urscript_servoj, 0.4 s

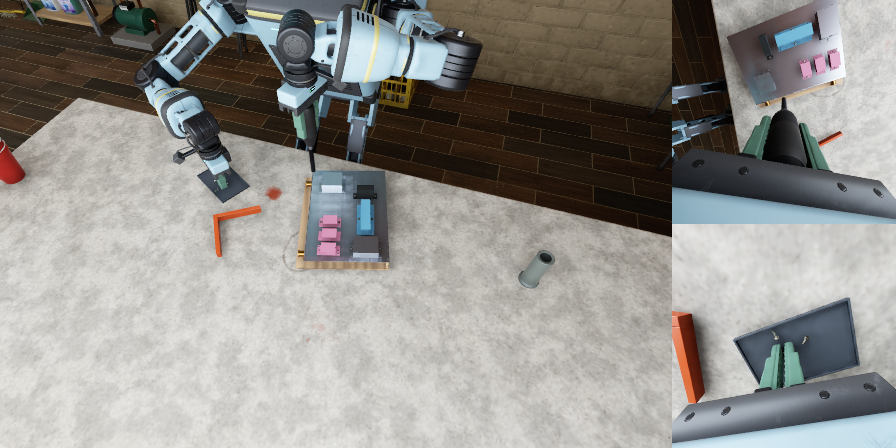R joints 89 34 -71 103 65 -97 99, 490 -153 15, 2 -1 -100, -58 -82 0, 5. L joints 136 35 -83 103 -73 102 -32, 473 144 288, 0 1 -100, 97 -23 0, 37. Torso joints 371. Base. Camera 1093 458 857, -55 -23 -81, -34 94 -3
servoj([1.5477, 0.5919, -1.2306, 1.8029, 1.1269, -1.6880, 1.7244]) # right
rq_move(243) # right
servoj([2.3652, 0.6045, -1.4564, 1.8034, -1.2809, 1.7848, -0.5604]) # left
rq_move(169) # left
set_torso([0.371])
set_base([0.000, 0.000, 0.0000])

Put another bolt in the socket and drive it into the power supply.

servoj([1.5433, 0.5925, -1.2314, 1.8115, 1.1264, -1.6880, 1.7315]) # right
rq_move(238) # right
servoj([2.3670, 0.6040, -1.4550, 1.8026, -1.2793, 1.7863, -0.5605]) # left
rq_move(192) # left
